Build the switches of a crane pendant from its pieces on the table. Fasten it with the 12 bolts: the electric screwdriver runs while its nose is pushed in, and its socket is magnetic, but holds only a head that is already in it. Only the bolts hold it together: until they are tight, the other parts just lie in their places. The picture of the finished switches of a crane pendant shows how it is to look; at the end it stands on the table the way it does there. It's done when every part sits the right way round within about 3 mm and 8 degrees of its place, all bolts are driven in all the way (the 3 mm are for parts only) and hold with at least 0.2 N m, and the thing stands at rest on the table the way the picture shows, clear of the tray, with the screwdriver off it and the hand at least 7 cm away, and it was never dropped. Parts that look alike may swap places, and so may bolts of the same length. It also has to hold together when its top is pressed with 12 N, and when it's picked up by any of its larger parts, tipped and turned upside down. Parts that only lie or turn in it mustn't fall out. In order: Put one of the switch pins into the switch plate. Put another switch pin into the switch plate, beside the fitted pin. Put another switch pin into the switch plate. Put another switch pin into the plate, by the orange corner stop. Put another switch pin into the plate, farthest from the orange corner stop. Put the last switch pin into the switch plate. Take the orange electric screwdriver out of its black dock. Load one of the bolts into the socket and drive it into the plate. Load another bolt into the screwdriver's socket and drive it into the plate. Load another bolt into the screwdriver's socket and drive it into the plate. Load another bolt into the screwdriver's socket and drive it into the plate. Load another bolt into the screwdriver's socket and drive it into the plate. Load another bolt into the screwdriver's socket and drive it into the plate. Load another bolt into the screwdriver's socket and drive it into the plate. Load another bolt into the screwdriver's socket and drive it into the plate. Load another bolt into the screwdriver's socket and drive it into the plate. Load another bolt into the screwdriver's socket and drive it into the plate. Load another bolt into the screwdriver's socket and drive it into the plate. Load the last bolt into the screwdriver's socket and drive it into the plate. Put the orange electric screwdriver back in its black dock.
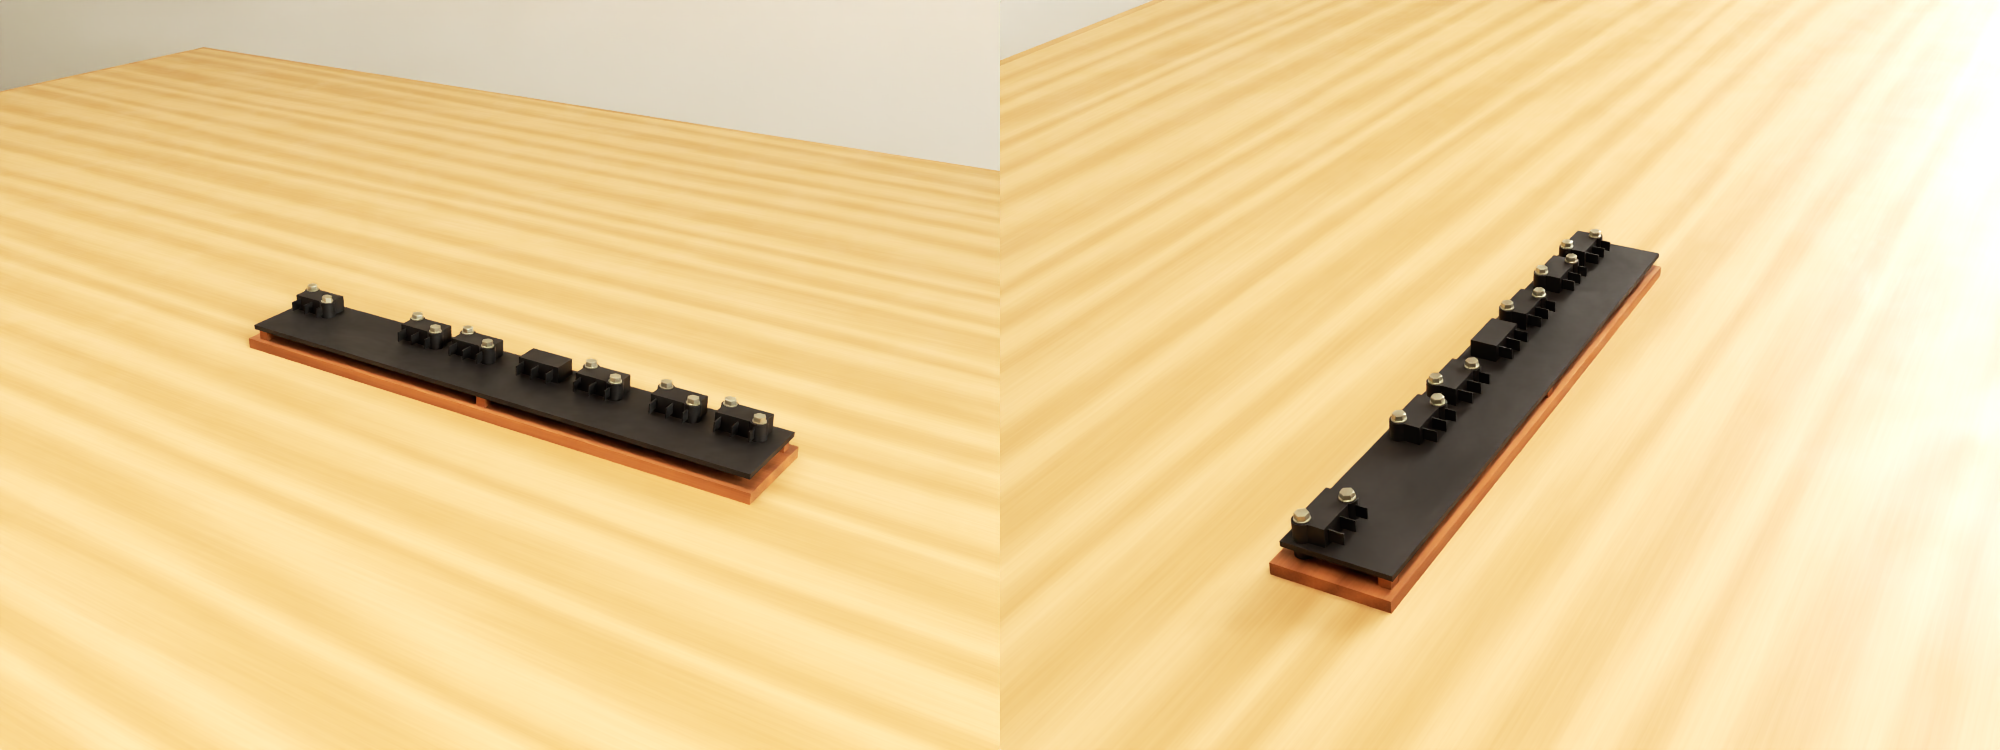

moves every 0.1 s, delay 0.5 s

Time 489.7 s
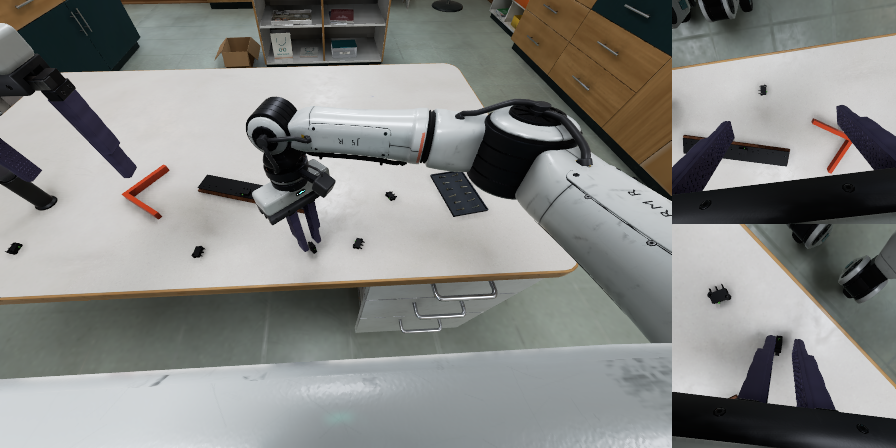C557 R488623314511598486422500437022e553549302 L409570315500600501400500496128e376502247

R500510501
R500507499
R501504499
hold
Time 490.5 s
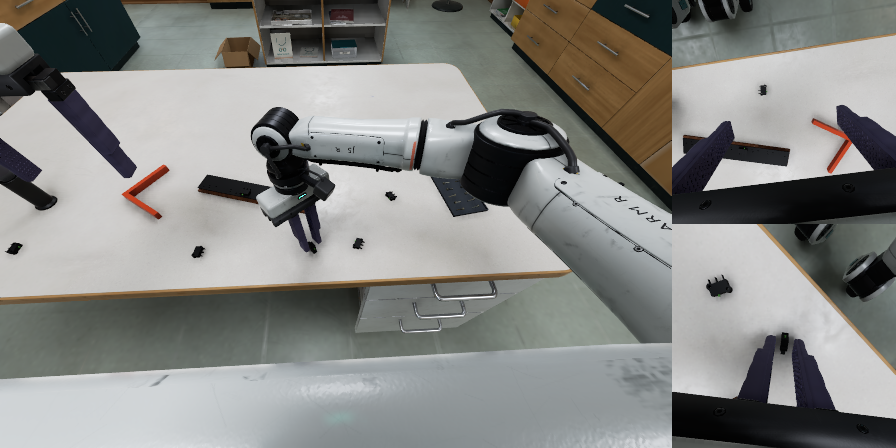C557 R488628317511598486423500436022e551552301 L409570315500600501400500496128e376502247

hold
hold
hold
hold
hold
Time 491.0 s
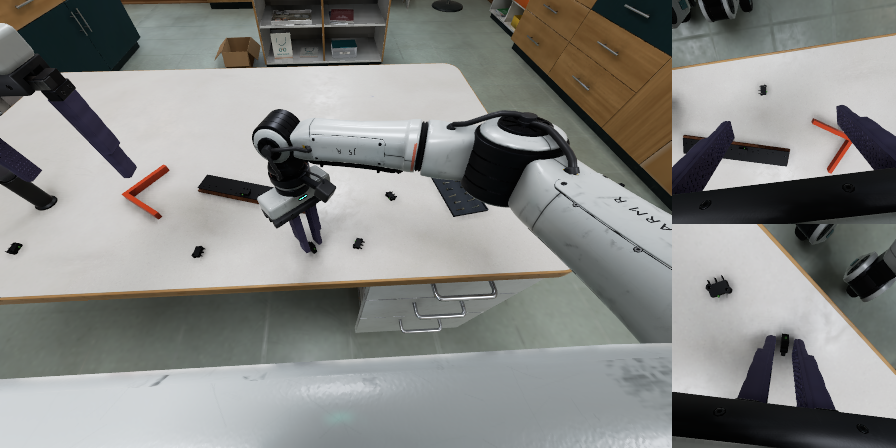C557 R488629317511598486423500436020e551552301 L409570315500600501400500496128e376502247

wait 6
L498501501501500500500
L496502503503501501500
L494502504504502502500e499500494
L493503505505502502500
L491503506506502502500e498499491
L489504507507503502500e497497489
L489504508508504503500e496499488
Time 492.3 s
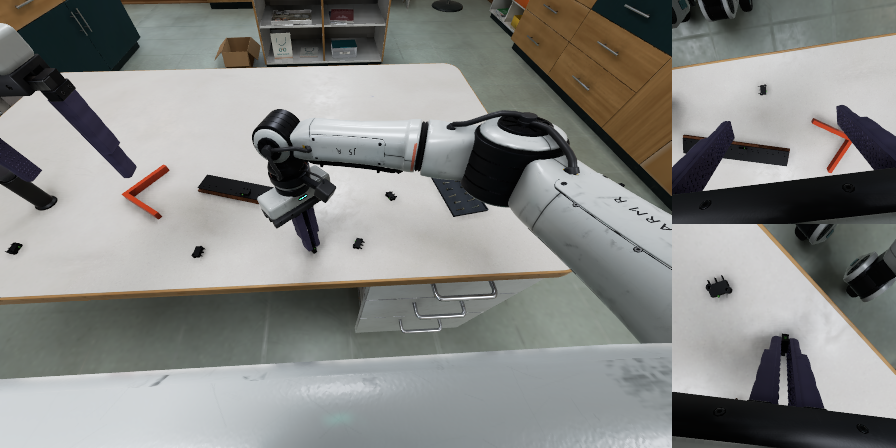C557 R488629317511598486423500437009e551552301 L408570315500600501400500496128e376502247

L489505509509505503500e496501486
L489505510511507503500e495502484
L490505510512508504500e495503483
L493505510512509504500e495504483
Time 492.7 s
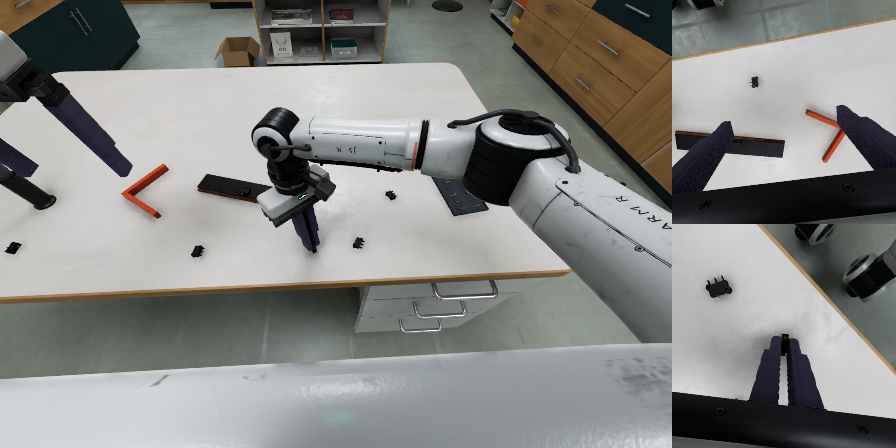C557 R488628317511598486423500436009e551552301 L406570317497600508400497499128e375502244

L496505511513510503500e495506482
L500504511514512503500e494507481
L506503511514514503500e494509482
L512500513516517503500e494512482
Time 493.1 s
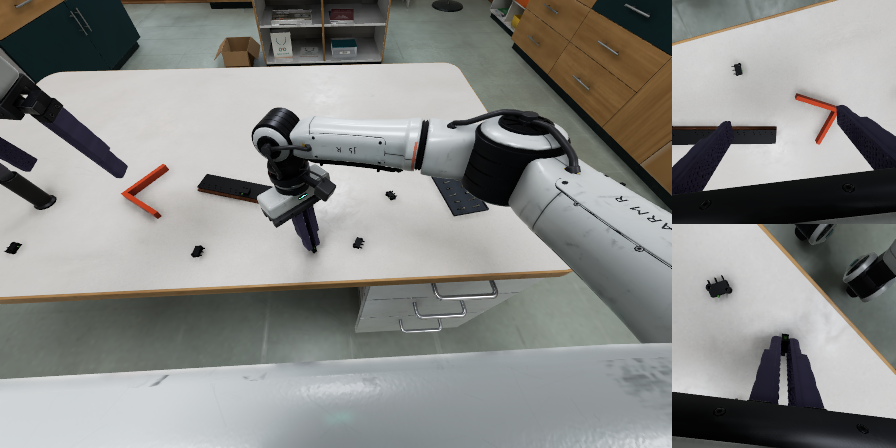C557 R488628317511598486423500437009e551552301 L400572322494597523400493506128e373502238

L517494518520520505500e492517482
L523485522524523508500e492521485
L530478522526524510500
L540472519527526511500
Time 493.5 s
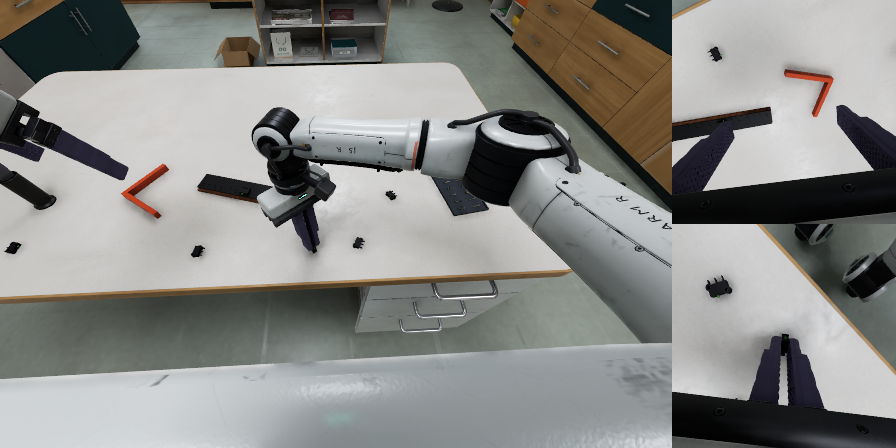C557 R488628317511598486423500437009e551552301 L399574326495590543403485520128e370504230

L550467514528527511500
L559461506530528511500
L563449501534529510500
L558432500538528507500
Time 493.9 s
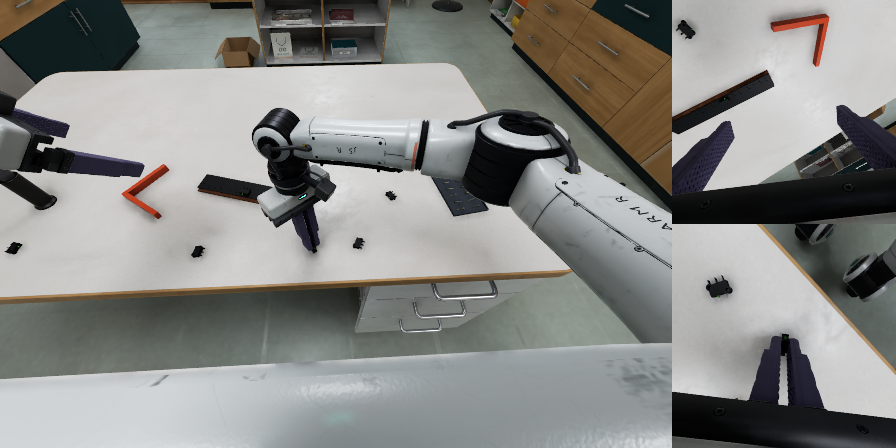C557 R488628317511598486423500437009e552552301 L406572334505573568415468541128e367512223

L549423497540526504500
L543424488539526504500
Re500502500 L542434476537526506500
L543448465536526509500
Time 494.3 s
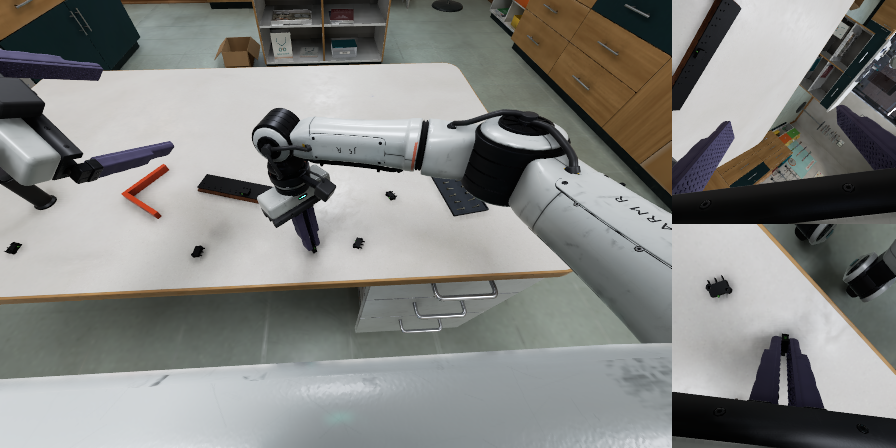C557 R488628317511598486423500437009e552552301 L428557339528542587443435550128e365523220

L545463455536527512500e503522524
L543481451534527515500
L539498449531526518500
L534514452529525521500e506507528
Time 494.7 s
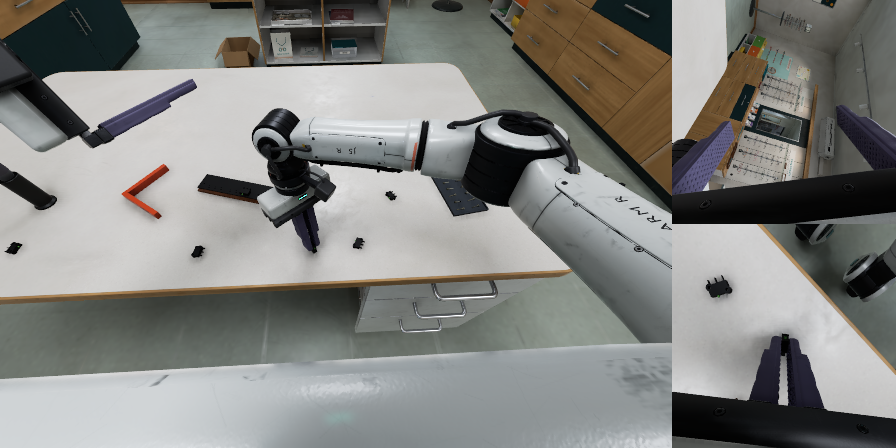C557 R488628317511598486423500437009e551551301 L451526336562495579466409522128e364534223

L527527456527525523500
L519538462524523525500e508499530
L511547470522521527500
L502550478521520529500e510492528
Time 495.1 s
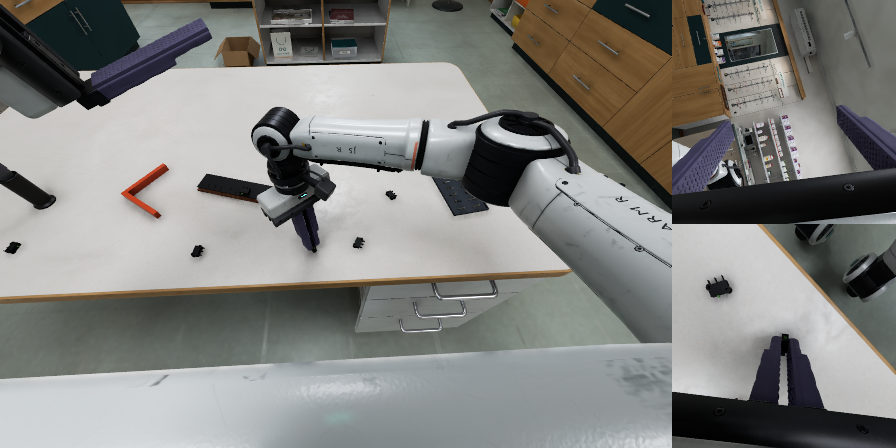C557 R488628317511598487423500436009e552552301 L470510317589477539484403480128e365543232

L493550487519518530500
L485549495517515530500
L478546503515513531500e510485523
Re501503501 L472538509514511530500
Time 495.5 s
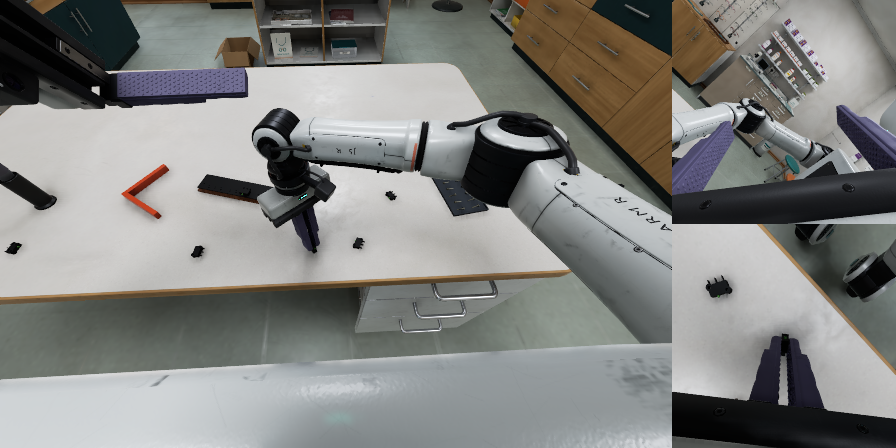C557 R488628317511598486423500436009e551552301 L482521297600503498501417444128e368545245

L468531513512509529500e510481519
Re501503501 L465524516511506528500
L464516517510505527500e509479513
L465511516508503525500
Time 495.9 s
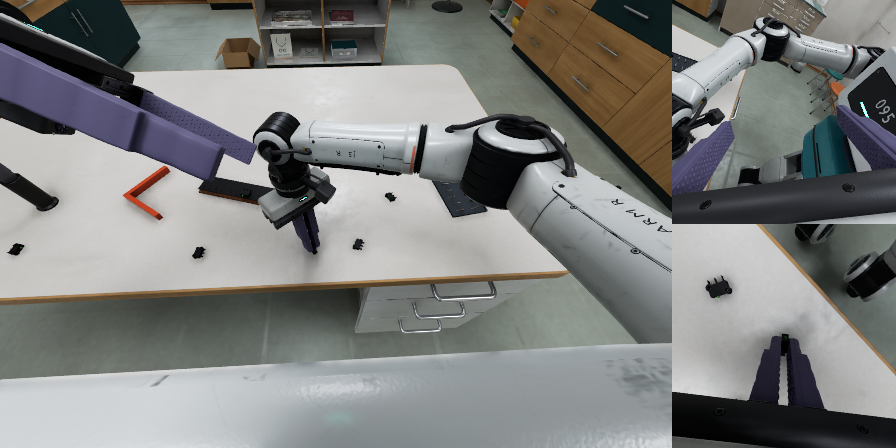C557 R488629317511598486423500437009e551553301 L479545291585548480514442420128e373543256

L467503517508502522500
L470501514506501520500
L473498512505500518500
L477495510505500515500
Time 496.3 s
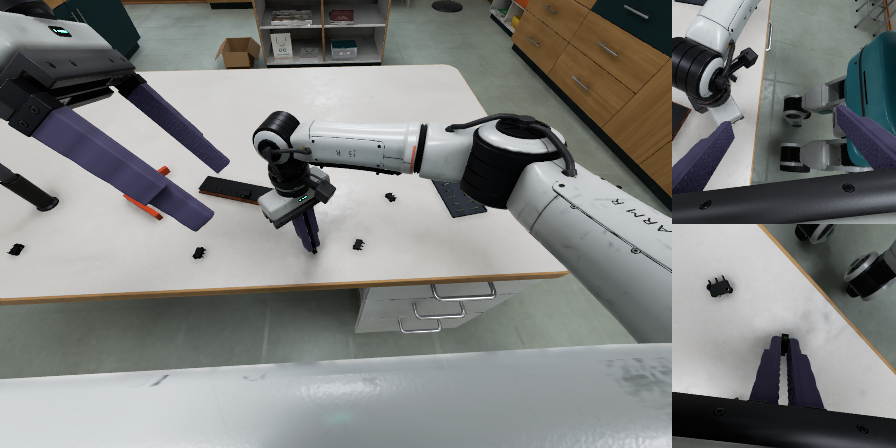C557 R488630317511598487423500436009e551553301 L465559297553583484522467408128e377536265

L480494508504499512500
L485495506503499509500e503490502
L490497505502500506500
L495499502501500504500
